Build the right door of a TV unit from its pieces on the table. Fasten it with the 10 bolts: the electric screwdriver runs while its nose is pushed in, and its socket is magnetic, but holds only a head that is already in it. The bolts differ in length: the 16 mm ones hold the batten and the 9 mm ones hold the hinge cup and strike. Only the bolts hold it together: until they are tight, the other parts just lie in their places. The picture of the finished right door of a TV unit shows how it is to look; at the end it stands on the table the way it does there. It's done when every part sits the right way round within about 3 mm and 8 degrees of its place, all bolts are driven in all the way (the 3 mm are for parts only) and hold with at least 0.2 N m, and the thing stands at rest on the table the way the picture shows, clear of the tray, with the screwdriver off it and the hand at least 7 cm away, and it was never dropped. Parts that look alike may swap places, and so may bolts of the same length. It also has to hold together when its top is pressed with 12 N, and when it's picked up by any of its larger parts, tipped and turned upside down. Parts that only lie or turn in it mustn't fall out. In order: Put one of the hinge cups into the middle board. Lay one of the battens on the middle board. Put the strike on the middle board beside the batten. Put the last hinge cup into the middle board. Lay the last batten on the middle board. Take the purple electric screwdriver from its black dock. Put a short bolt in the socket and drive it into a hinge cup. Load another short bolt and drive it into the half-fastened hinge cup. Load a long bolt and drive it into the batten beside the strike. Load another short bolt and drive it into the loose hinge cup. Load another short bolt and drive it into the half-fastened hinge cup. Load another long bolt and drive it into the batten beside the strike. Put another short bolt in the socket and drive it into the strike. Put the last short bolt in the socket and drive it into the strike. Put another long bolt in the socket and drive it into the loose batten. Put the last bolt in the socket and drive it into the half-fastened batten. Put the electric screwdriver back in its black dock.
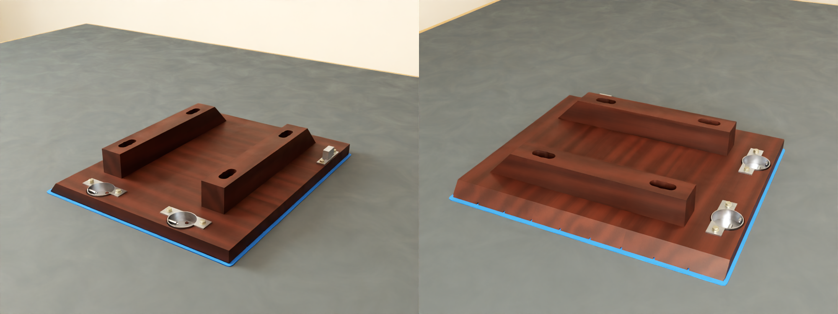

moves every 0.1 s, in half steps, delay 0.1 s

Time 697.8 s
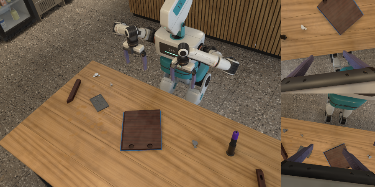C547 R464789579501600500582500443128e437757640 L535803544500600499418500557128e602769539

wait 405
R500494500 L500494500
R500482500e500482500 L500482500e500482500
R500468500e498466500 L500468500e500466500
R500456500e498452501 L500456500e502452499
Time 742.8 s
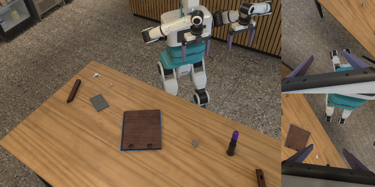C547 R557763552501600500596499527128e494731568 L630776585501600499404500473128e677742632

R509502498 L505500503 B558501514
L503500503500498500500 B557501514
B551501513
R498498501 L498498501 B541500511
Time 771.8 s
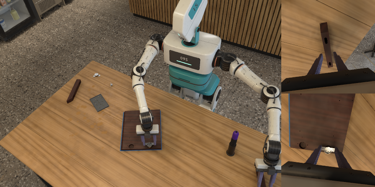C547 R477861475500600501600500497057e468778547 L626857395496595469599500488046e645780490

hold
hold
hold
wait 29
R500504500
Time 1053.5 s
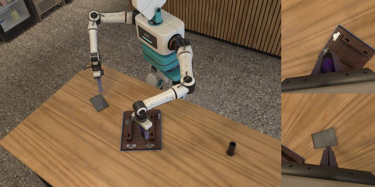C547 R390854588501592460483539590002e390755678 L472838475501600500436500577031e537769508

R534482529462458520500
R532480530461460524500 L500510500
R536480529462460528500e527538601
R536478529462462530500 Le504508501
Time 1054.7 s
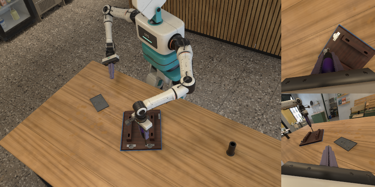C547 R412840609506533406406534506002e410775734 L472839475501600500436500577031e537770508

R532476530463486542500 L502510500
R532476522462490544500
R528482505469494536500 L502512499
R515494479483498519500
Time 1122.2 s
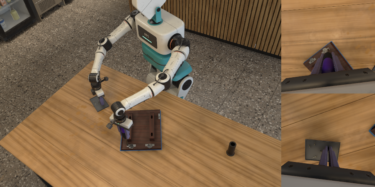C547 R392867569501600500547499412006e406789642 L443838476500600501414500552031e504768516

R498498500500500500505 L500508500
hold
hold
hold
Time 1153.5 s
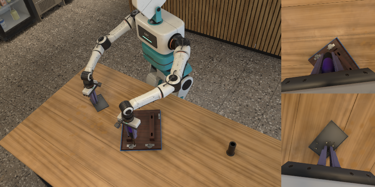C547 R378868575500600499457499410012e404787644 L454836475500600500414500551031e518767511

hold
R500502500500500500497
hold
hold
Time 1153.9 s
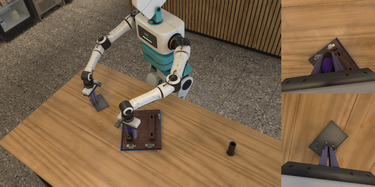C547 R378868575500600499457499410006e404787644 L454836475500600500414500551031e518767511

hold
hold
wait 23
R503500503 L501504502
R507496506 L501500502
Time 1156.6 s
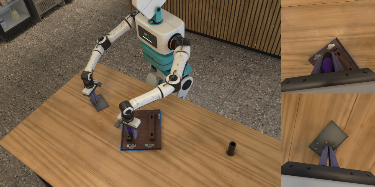C547 R378868575500600499457499410006e403787645 L454836475500600500414500551031e518767511

R508498508 L501500504
R508502510
hold
R501500502500500500514
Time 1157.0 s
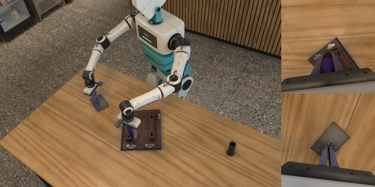C547 R379868577500600499457499410006e402787647 L454837475500600500414500552031e519767511

R501500502500500498506 L502498500
hold
R500500500
hold
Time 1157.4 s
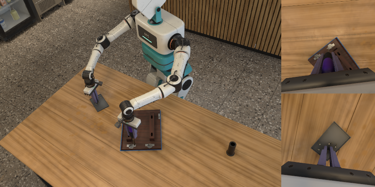C547 R380868577501600499457500410012e402787648 L454837475500600500414500552031e519767511

hold
hold
R493500504 L500500500
R486500509
R479500511
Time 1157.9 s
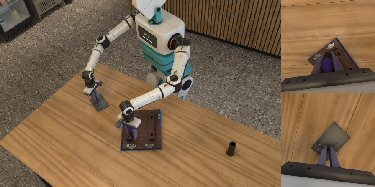C547 R379868577501600499457500410012e402787648 L454837475500600500414500551031e519767511

R479500511
R488500507
L500498502
hold
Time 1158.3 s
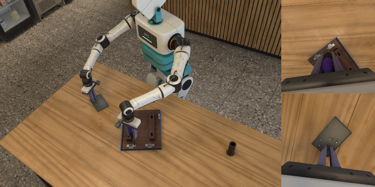C547 R375868579501600499457500410012e401787648 L454837475500600500414500551031e519767511

R500500500500500502495 L500498500
hold
hold
hold
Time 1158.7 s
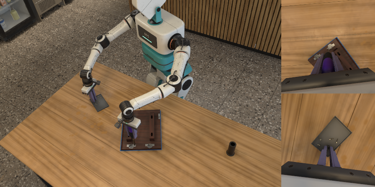C547 R375868579500600499457499410012e401787649 L454837475500600500414500551031e519767511

hold
hold
R502500500
R504500499
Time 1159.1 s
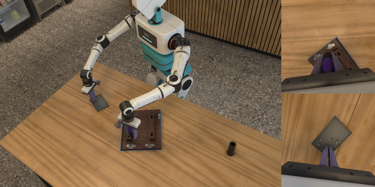C547 R375868579500600499457499410004e401787649 L454837475500600500414500551031e519767511

R507500498
R507500498
R505500497
R502502499
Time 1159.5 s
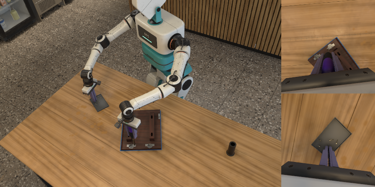C547 R376868579500600499457499410004e401787649 L454837475500600500414500551031e519767511

R502502499
R502504499500500500497
hold
hold
hold
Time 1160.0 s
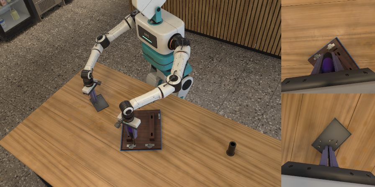C547 R377868578500600499457499410004e401787648 L454837475500600500414500552031e519767511

hold
hold
hold
hold
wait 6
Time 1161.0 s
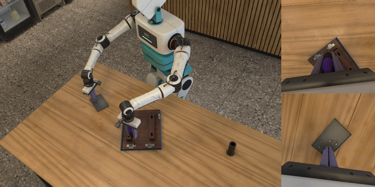C547 R377868578500600499457499410002e401787648 L454837475500600500414500551031e519767511

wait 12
R500500500
R500484502 L500502502
R503464505499500498500 L500504502
R519452515487504487500 L501504502
R539452528472510473500 L501506502
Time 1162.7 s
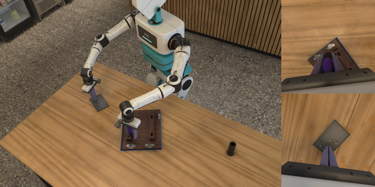C547 R378862579502600497457498410002e400786650 L454838475500600500414500552031e519768511

R548460538463514464500 L501510502
R554468542461514458500 L501512502
R555470544460514453500
R555470546460514453500 L502510500
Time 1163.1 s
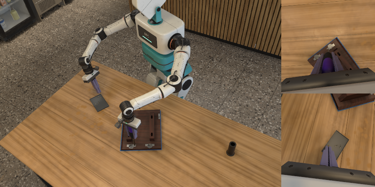C547 R388854588526592470446488417002e394789676 L454838476500600499414500551031e519768511

R552468548460512453500
R552464548460510451500 L500510500
R554462548463510450500
R554462548463510450500 L500510500
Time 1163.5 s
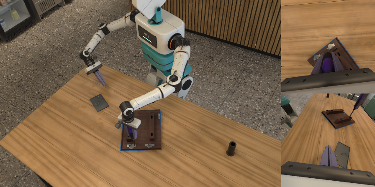C547 R399846599550565443434486426002e399796701 L454838475500600500414500551031e519768511

R552460548463508448500
R552460548465506448500
R554464540467504451500 L500512500
R555468530470502456500
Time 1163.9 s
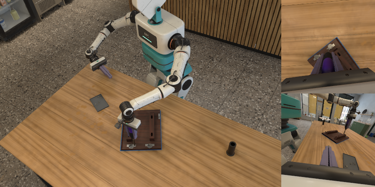C547 R411838610564526427426495433002e408801717 L454839475500600500414500551031e519768511

R544480506480500472500
R533496481492500490500
R519502480
hold
